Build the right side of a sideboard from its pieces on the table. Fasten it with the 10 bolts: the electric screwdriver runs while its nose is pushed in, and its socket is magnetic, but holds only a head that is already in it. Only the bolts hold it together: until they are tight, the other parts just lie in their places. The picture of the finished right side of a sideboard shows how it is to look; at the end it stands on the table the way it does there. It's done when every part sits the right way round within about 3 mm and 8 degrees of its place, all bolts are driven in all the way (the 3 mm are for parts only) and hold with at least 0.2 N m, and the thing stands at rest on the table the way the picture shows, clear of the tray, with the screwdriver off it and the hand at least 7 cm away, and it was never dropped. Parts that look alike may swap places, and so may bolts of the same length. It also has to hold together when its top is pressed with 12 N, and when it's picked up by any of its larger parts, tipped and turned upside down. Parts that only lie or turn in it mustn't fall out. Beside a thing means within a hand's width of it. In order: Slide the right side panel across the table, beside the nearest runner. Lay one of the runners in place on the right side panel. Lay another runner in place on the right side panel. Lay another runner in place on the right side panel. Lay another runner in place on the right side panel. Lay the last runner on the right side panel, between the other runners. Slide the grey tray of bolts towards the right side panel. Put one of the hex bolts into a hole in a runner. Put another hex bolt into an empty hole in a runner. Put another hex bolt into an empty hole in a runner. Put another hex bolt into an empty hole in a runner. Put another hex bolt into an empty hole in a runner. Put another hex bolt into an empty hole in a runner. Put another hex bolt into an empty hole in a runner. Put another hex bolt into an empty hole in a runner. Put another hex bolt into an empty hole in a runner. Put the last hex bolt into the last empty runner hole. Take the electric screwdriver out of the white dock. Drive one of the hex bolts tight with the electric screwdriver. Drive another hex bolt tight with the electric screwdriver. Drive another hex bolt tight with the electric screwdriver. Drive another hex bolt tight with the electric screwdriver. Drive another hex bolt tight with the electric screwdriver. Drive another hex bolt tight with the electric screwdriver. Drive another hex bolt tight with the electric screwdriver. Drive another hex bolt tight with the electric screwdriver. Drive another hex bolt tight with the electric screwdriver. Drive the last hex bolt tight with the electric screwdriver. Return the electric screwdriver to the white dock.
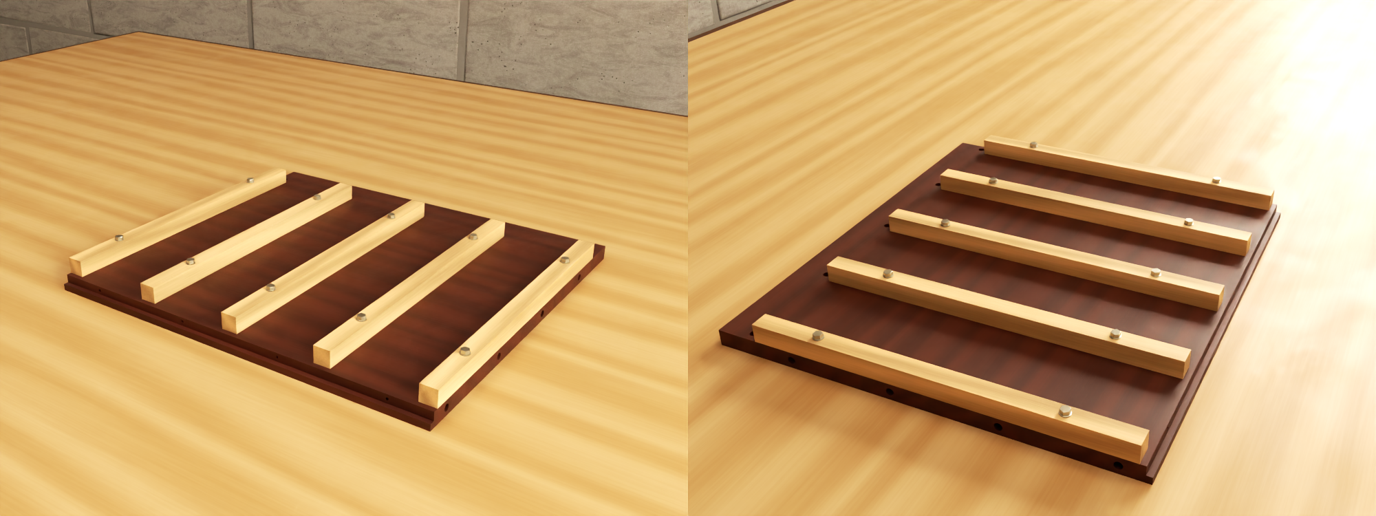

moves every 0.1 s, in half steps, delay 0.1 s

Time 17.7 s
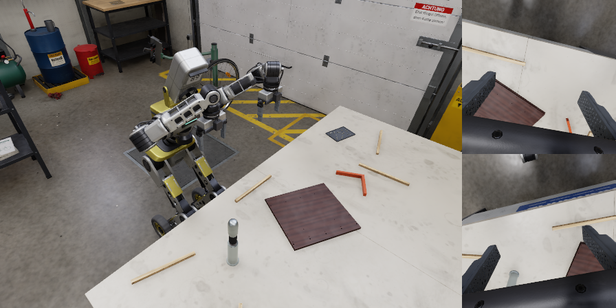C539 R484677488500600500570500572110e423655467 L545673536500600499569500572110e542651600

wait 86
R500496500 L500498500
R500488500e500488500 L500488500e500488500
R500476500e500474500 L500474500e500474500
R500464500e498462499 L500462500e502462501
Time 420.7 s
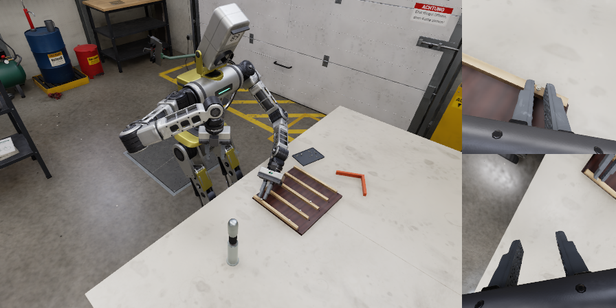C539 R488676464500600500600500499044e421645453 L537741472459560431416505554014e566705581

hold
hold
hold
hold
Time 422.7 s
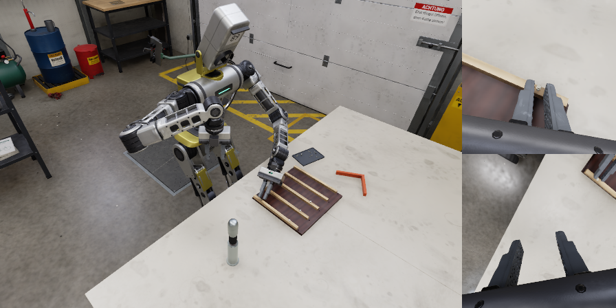C539 R488676464500600500600500499044e421645453 L537741472459560431416505554014e566705581

hold
hold
hold
hold
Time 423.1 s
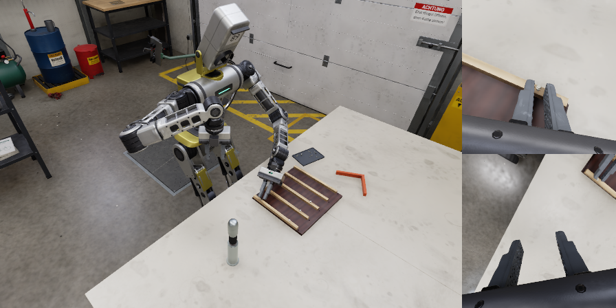C539 R488676464500600500600500499044e421645453 L537741472459560431416505554014e566705581

hold
hold
hold
hold
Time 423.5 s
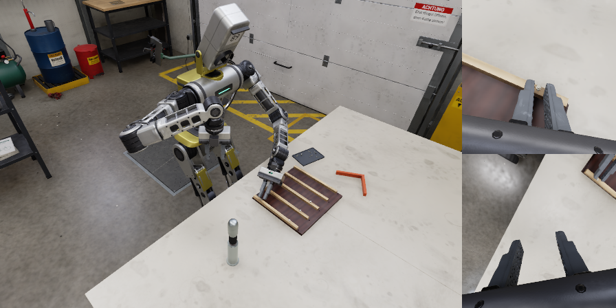C539 R488676464500600500600500499044e421645453 L537741472459560431416505554014e566705581

hold
L500498500
L502484501
L506468506501500498503
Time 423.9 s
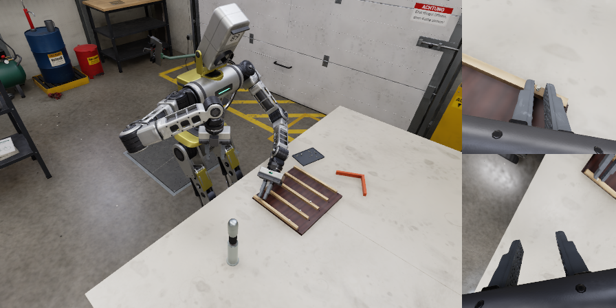C539 R488676464500600500600500499044e421645453 L537741472459560431416505554014e566705581

L522456522503502492500
L540452538505502482495
L558468553508506469500
L571492563511510462500
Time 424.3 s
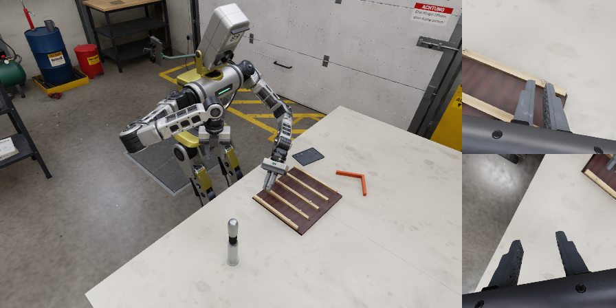C539 R488676464500600500600500499044e421645453 L543731478465566433417512555012e572700585

L576502570513510458500
L577504572514510457500
L575504571516512458500
L574504570518514462500
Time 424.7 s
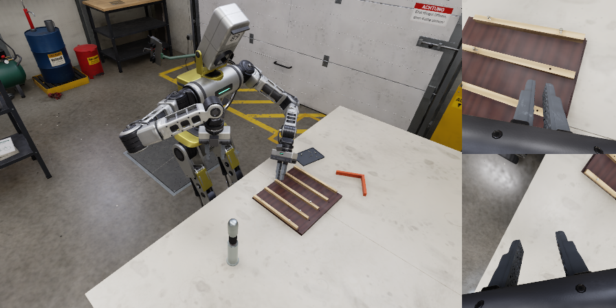C539 R488676464500600500600500499044e421645453 L560731494484581443429530563012e581692595

L574502570520514463500
L575500571521516461500
L575498571523516462500
L575498571526516464500
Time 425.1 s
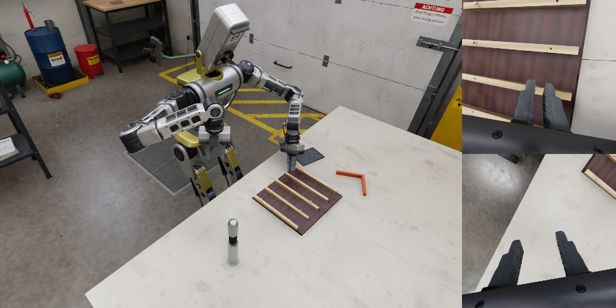C539 R488676464500600500600500499044e421645453 L576731509503590457447538576012e586684603

L575500571526516467500
L574502570526516467500
L574502573528516468500
L574500573530516469500
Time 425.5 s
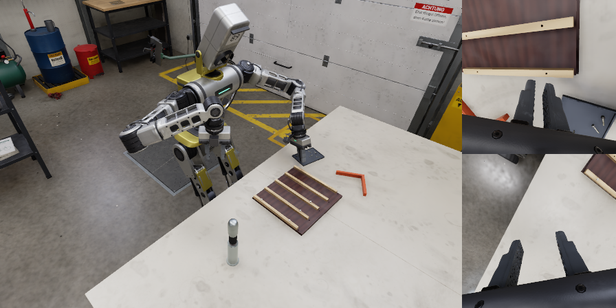C539 R488676464500600500600500499044e421645453 L594731528525594476469531590012e590676612

L576498574531516470500
L576498574533516472500
L574504570535516473500
L568512564535516473500
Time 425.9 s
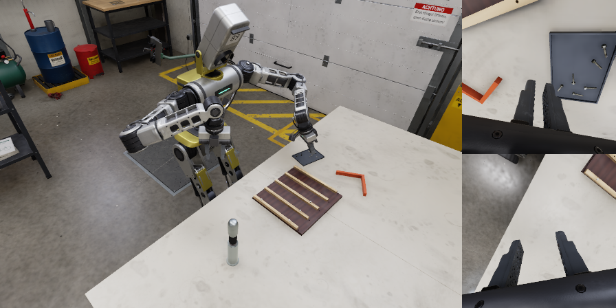C539 R488676464500600500600500499044e421645453 L609731542540591493483515598012e590672617

L551528550527510482500
L534544532513504492500
L518546517504502498500
L506536506
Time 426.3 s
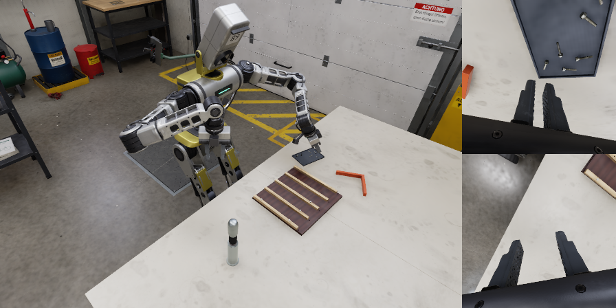C539 R488676464500600500600500499044e421645453 L619738552550586504491500600012e590672619

L498520499
L498506499
hold
hold
hold
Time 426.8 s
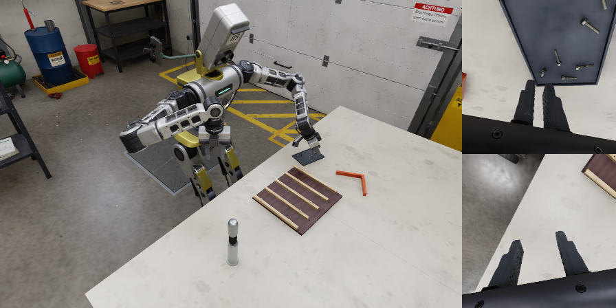C539 R488676464500600500600500499044e421645453 L619742552550586504491500600012e590674619

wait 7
L500502500
L501514503
L501524506
L501522503
L500518500
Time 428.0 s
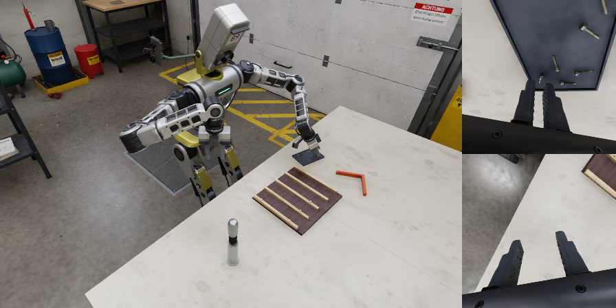C539 R488676464500600500600500499044e421645453 L619745553550586504491500600012e589674619

L501512498
L500510500
L499508502
L499506502
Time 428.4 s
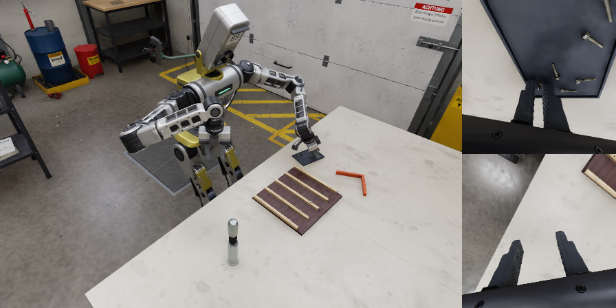C539 R488676464500600500600500499044e421645453 L619748553550586504491500600012e589676618

hold
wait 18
L500502500500500500488
hold
hold
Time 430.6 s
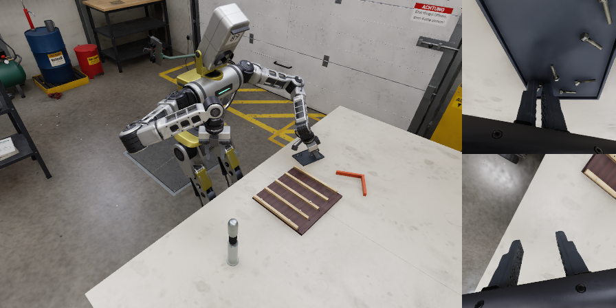C539 R488676464500600500600500499044e421645453 L619748553550586504491500600006e589676618

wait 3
L500500500
L503486499
L502468497
L499444490497498501500
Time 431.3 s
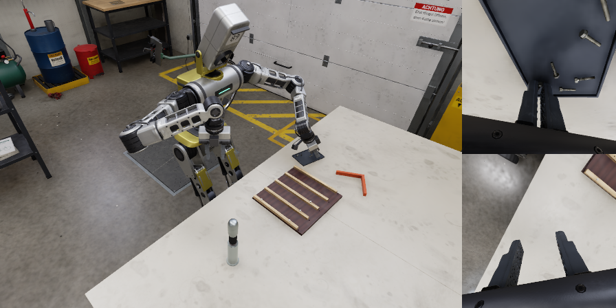C539 R488676464500600500600500499044e421645453 L619745553550586504491500600006e589675619

L494434477489494502500
L489450455466480511500
L485472435444466520500
L482486421436460527500
